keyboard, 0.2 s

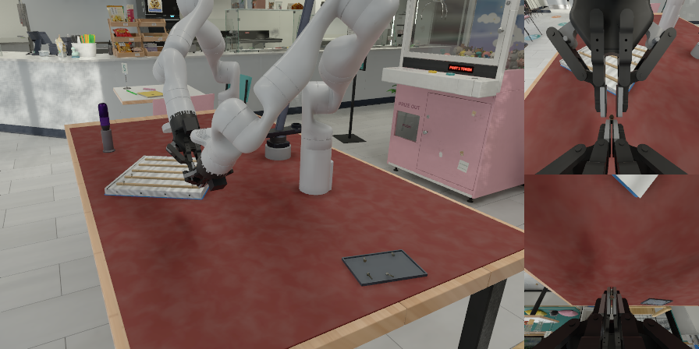R -171 356 963, 30 77 -56, 88 0 47, 12. L -150 379 924, -36 64 68, 88 0 47, 2. Camera 489, 0 36 93, 100 0 0

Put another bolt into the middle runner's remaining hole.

L> a2 f2 w2 x2
